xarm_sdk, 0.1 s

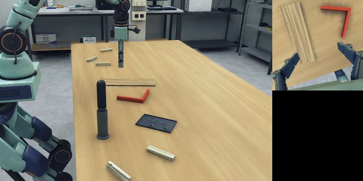R 491 170 909, -1 0 -100, -17 -99 0, 124. Base. Camera 264 -1148 1330, 21 89 -40, 97 -22 2
arm.set_servo_cartesian([491.2, 169.6, 909.2, 179.9, 0.5, -9.6])
arm.set_gripper_position(764)
base.move(0.0, 0.0, 0.0)

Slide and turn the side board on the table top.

arm.set_servo_cartesian([501.0, 204.4, 873.2, 180.4, 0.0, -10.6])
